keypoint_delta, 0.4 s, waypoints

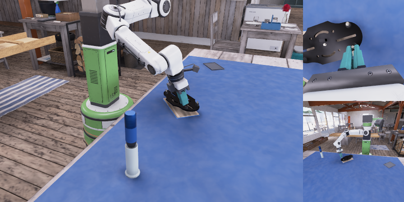R 145 478 930, 32 94 13, 35 0 -94, 8. Base. Camera 557, 0 46 89, 100 0 0

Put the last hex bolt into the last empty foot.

R509506502502499493497499508
